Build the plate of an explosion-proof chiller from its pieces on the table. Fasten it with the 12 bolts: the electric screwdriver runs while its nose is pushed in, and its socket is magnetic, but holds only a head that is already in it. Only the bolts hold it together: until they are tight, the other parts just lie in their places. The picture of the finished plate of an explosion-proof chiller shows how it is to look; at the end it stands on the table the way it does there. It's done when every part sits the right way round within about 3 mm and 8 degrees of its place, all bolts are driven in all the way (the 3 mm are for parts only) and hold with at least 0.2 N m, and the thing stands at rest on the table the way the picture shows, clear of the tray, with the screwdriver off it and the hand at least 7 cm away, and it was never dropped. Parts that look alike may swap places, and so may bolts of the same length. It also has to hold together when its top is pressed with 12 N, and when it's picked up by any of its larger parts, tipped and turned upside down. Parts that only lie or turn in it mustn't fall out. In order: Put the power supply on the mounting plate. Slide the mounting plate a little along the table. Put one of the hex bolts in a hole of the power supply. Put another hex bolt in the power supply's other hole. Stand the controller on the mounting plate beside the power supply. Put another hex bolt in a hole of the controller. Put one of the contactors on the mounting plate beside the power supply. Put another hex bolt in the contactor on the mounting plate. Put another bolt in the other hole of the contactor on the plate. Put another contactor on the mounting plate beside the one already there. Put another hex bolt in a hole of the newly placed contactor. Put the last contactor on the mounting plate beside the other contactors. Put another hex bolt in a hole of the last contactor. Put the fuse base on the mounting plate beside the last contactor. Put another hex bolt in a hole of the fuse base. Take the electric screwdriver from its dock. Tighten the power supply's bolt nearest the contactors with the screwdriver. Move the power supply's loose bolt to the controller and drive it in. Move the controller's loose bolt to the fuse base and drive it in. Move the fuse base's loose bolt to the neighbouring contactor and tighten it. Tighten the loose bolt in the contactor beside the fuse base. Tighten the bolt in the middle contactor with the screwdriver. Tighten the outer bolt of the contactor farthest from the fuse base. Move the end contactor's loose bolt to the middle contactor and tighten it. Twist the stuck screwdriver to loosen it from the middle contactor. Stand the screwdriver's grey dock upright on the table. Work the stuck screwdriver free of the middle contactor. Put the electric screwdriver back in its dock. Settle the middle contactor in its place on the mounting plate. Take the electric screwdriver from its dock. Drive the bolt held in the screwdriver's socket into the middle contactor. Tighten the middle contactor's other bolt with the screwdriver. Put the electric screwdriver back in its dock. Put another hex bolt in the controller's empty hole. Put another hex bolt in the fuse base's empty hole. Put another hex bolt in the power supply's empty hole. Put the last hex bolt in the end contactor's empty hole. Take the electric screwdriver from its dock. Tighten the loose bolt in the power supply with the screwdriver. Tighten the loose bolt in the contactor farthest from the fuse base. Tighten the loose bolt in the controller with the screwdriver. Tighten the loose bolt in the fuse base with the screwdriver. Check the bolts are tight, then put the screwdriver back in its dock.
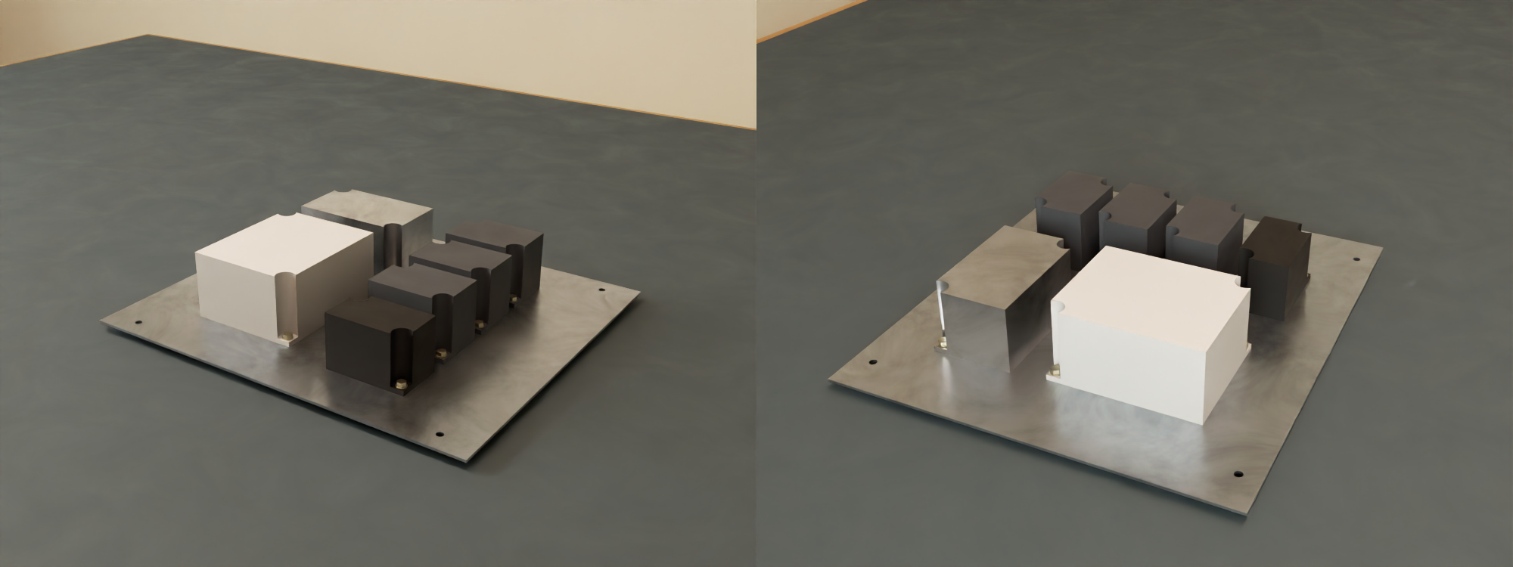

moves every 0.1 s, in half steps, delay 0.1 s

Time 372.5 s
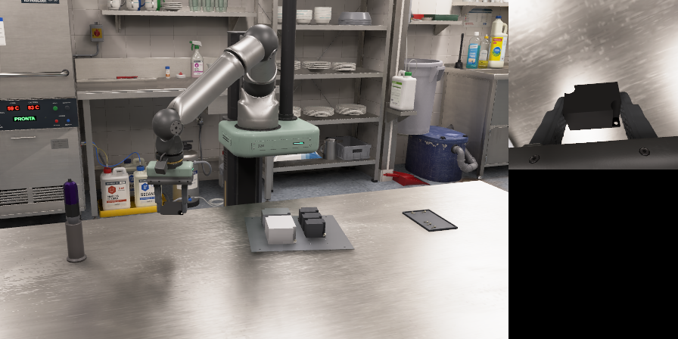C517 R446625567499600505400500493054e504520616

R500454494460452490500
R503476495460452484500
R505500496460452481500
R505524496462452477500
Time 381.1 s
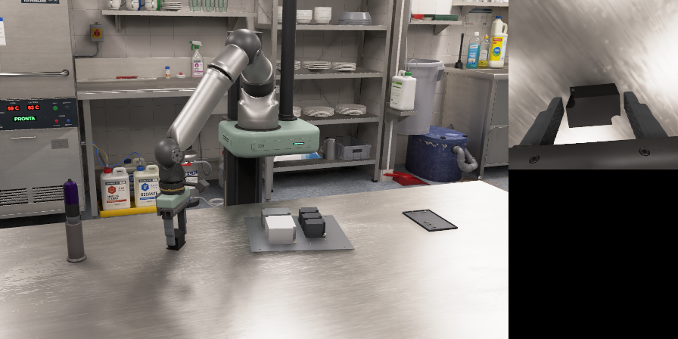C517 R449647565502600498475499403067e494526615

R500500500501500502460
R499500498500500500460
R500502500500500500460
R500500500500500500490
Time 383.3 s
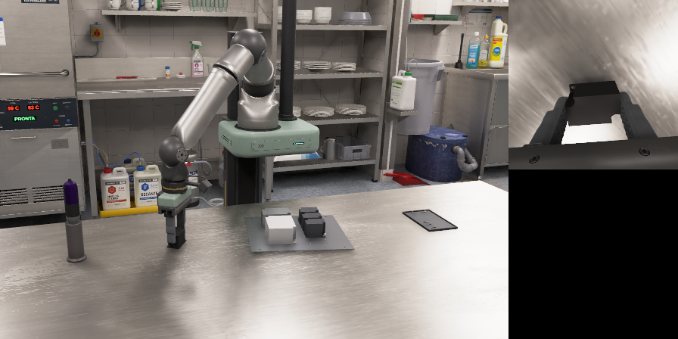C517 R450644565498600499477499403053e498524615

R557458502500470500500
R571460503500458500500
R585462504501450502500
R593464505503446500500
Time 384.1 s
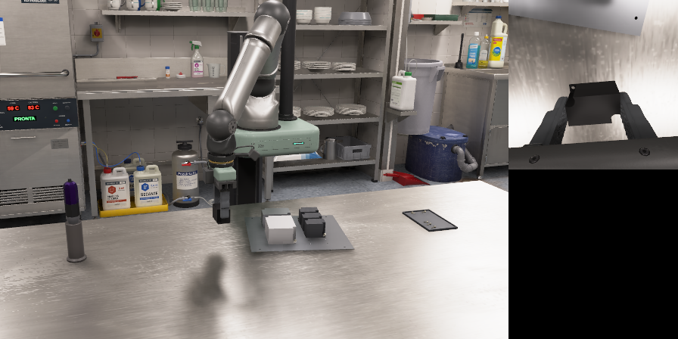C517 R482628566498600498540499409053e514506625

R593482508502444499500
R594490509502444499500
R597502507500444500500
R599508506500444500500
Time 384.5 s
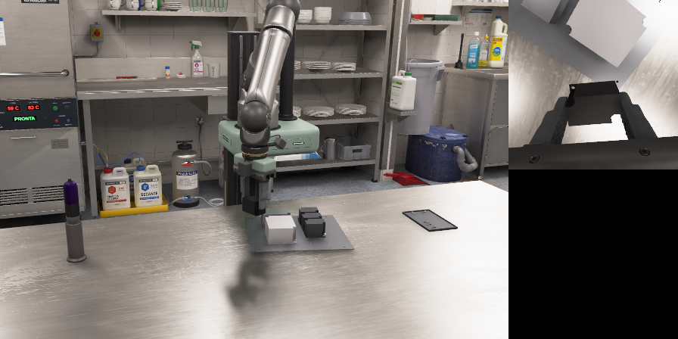C517 R508623567500600498579499438053e523500631

R597514507500444500500
R595516507500444500500
R596516505500444500500
R592516504500446500500
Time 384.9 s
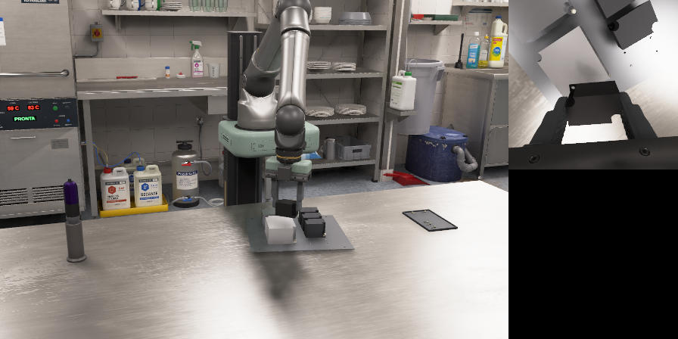C517 R527626569500600498596500473053e528501632

R576522504499454498500
R555528503499466498500
R531536500500480500500
R517540499500492500500
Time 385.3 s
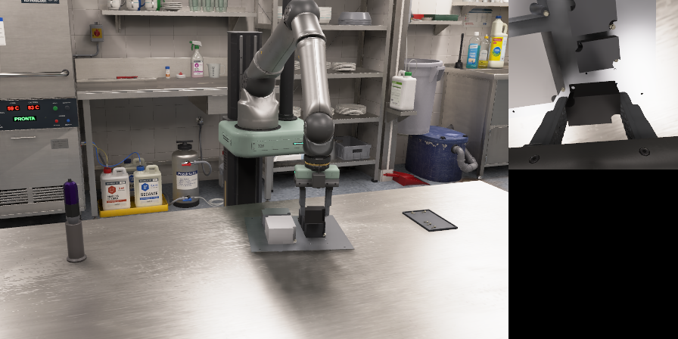C517 R545631570501600498600499508053e534505631

R506540498500498500500
R500534500
R498524501
R500514500
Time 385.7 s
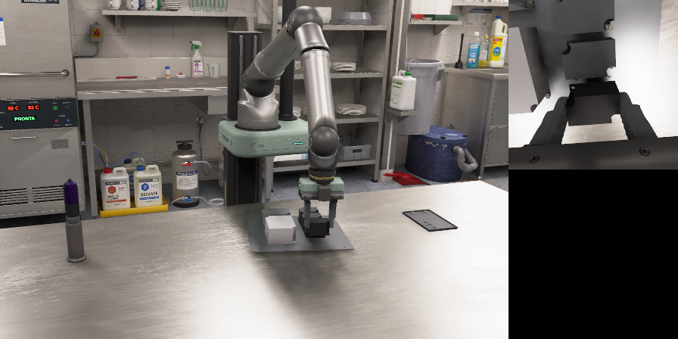C517 R547640570501600498599500512053e536511627

R500506500
hold
hold
hold
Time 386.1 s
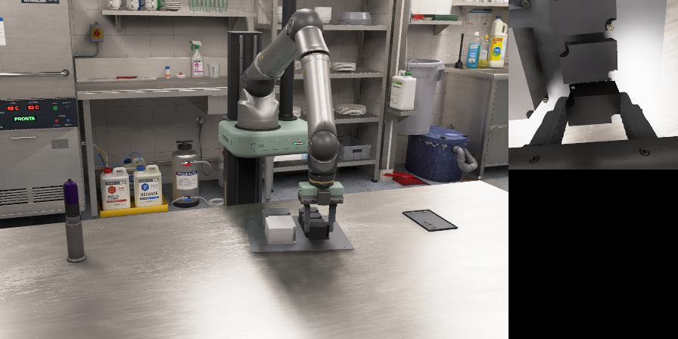C517 R547642570501600498599499512053e536512626

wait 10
R500502500
R500506500
R501512502
R501516502
R500514500
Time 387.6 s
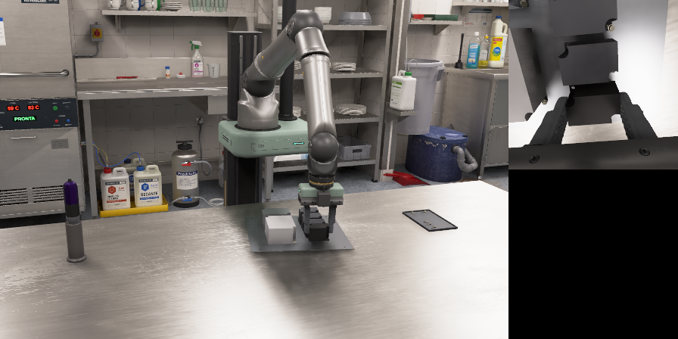C517 R547643570501600498599500512053e536513626

R500508497
R500504497
R500504497
R502504499500500500500
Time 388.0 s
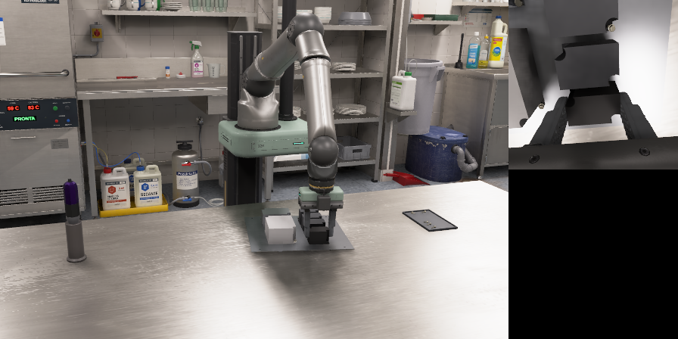C517 R547645570501600499599499512053e536515625

R503502500
R501502502
R501504504
R500502503
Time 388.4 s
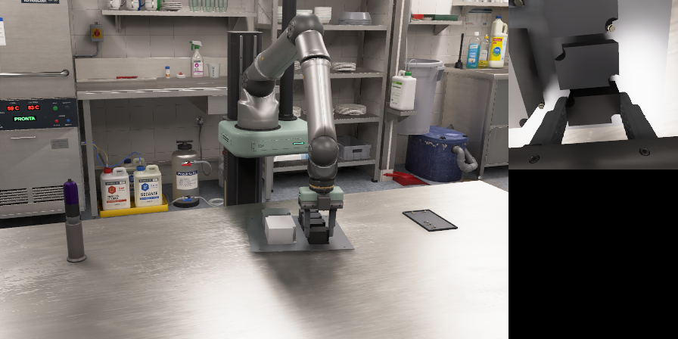C517 R547645570501600498599499512053e536515625

R497502503
R498502501
R497502500
R499502498
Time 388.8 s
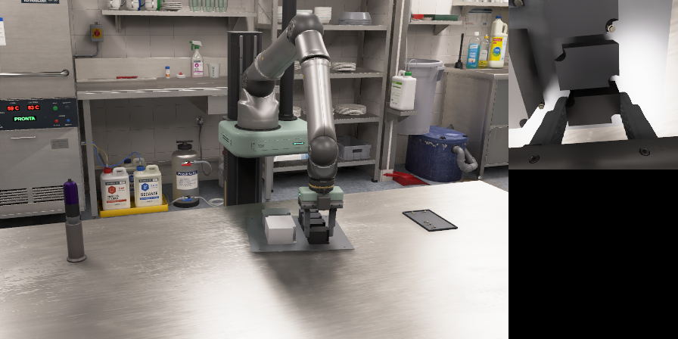C517 R547645570501600498599499512053e536515625

hold
R500502500
hold
hold
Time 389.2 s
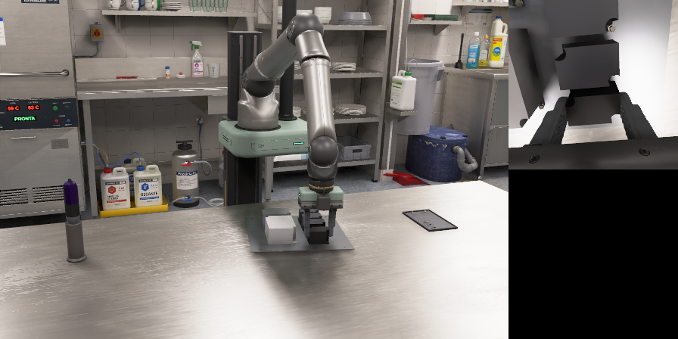C517 R547645570501600499599499512053e536515625

hold
hold
hold
hold
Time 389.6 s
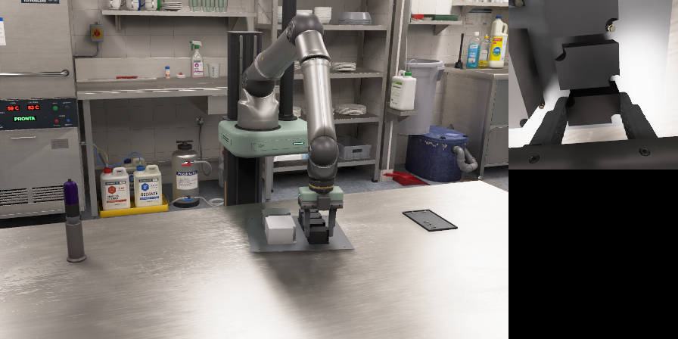C517 R547645570501600498599499512053e536515625

hold
hold
hold
hold
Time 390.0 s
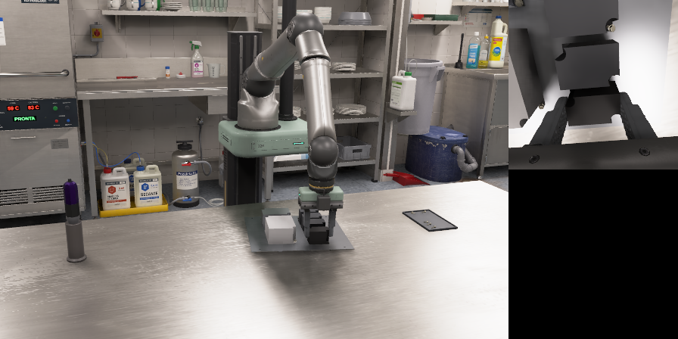C517 R547645570501600498599499512053e536515625

hold
hold
hold
hold
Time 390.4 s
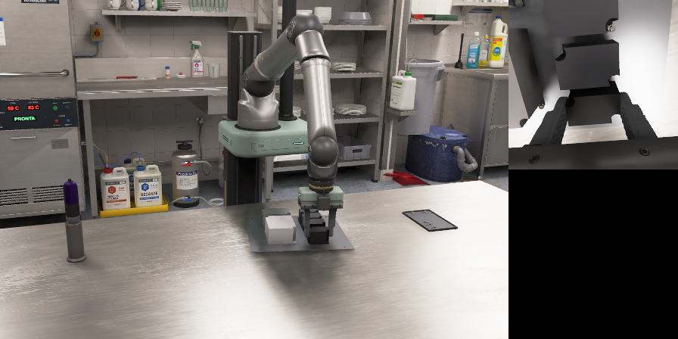C517 R547645570501600498599499512053e536515625

hold
hold
hold
R500502500500500500515
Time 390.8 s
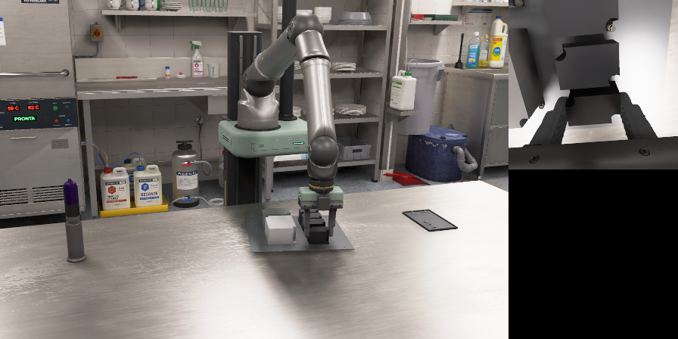C517 R547645570501600498599499512053e536515625

R500502500500500500512
hold
hold
R502496499
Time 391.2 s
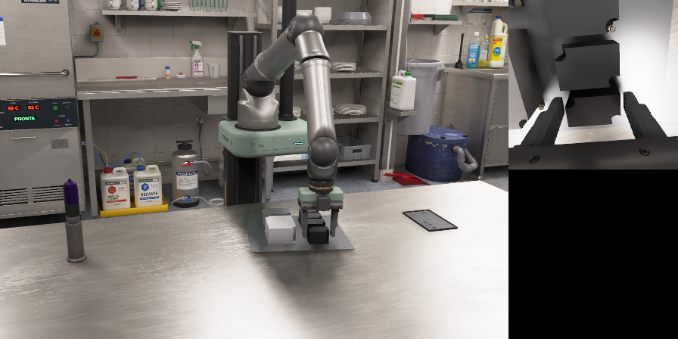C517 R547645570501600499599499512065e536515625

R500488500
R504474502
R511462507
R525460518500498500500
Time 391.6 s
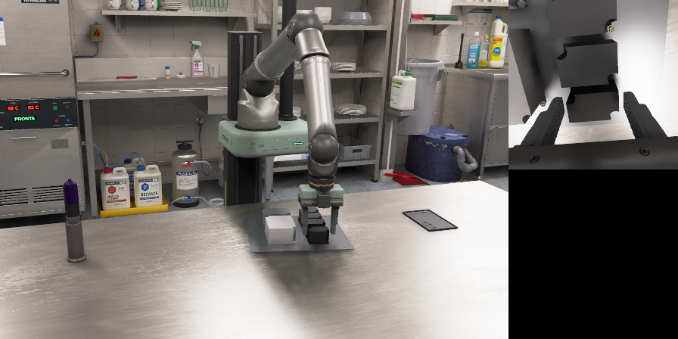C517 R547642570501600498599499512065e536513626

R546466529500496500500
R563474541
R575480549500496500500
R582484554500494500465
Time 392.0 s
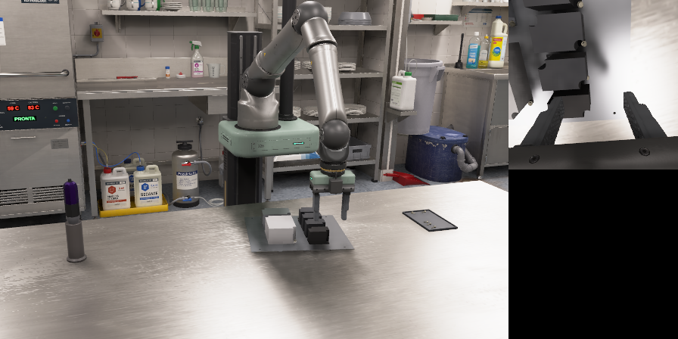C517 R557635577501600498599499513065e541506633

R583488555
R582488557501496502500
R579486554500494500500
R579486554502494499500
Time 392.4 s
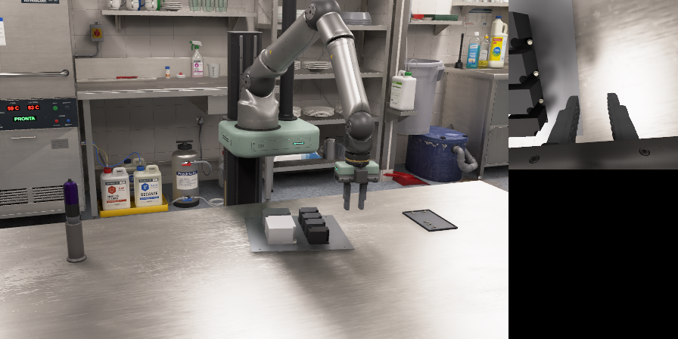C517 R575632589501600498599500517030e551503642

R579492554502496499500
R582500554500496500500
R583510555500494500500
R582518554500494500500
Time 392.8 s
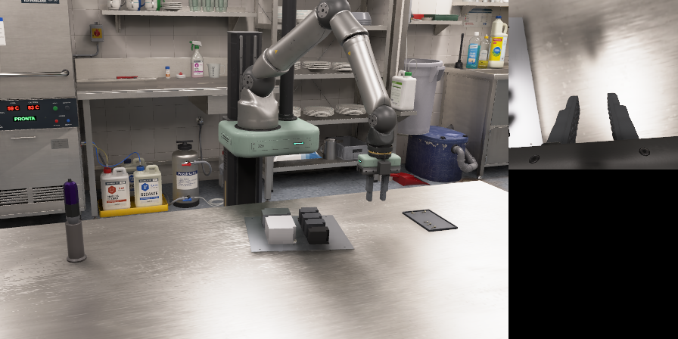C517 R593630601501600498598499521030e560502650

R581524552500496500500
R581526552500496500500e552530534
R576528553500496500500
R576530556500494500500
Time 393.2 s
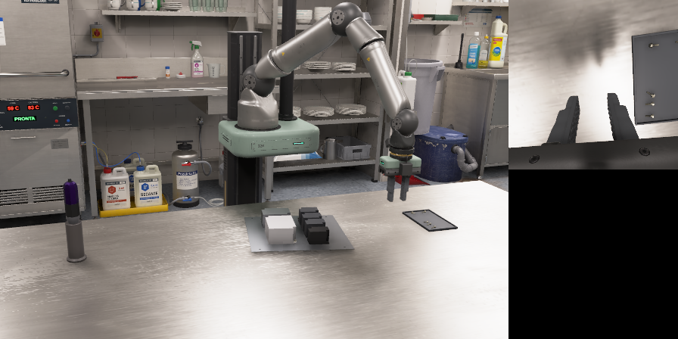C517 R612635613501600499597500524030e571508657

R576528556
R574528550499496498500
R566526544499496498500
R554522533502496499500
